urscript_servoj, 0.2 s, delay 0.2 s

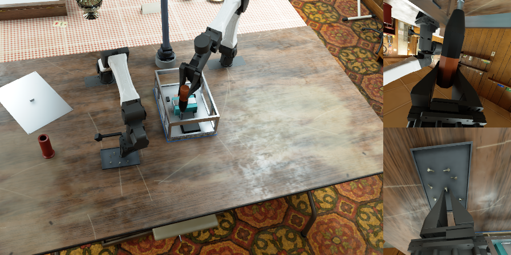R joints 6 42 71 67 92 -87, 508 -307 776, 1 -4 -100, -100 -5 -1, 12. L joints 44 2 110 -3 91 1, 421 -43 972, 70 -64 -32, 68 74 -1, 34. Camera 1401 -410 2071, -58 25 -78, 29 95 9
servoj([0.0976, 0.7386, 1.2394, 1.1607, 1.6130, -1.5182]) # right
rq_move(214) # right
servoj([0.7657, 0.0415, 1.9157, -0.0590, 1.5908, 0.0163]) # left
rq_move(140) # left

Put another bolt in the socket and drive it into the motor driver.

servoj([0.7659, 0.0379, 1.9036, -0.0368, 1.5909, 0.0172]) # left
rq_move(174) # left
